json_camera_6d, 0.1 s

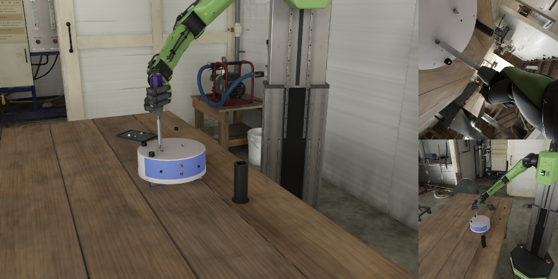R -190 -103 1172, -57 39 -72, 82 30 -49, 0, tips 36 65 102, 20 38 69, 6 37 67, -9 33 64. Base. Camera 508, -1 -95 -31
{"arm": {"position": [-0.190, -0.103, 1.172], "rotation": [-0.022, 0.872, 0.488, 0.819, 0.296, -0.492], "gripper": 0.000, "thumb": [0.036, 0.065, 0.102], "index": [0.020, 0.038, 0.069], "middle": [0.006, 0.037, 0.067], "ring": [-0.009, 0.033, 0.064]}, "base": [0.000, 0.000, 0.000]}

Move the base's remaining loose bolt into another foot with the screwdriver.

{"arm": {"position": [-0.189, -0.109, 1.170], "rotation": [-0.016, 0.873, 0.487, 0.822, 0.289, -0.491], "gripper": 0.000, "thumb": [0.034, 0.071, 0.099], "index": [0.021, 0.045, 0.054], "middle": [0.006, 0.045, 0.055], "ring": [-0.010, 0.042, 0.049]}, "base": [0.000, 0.000, -0.001]}
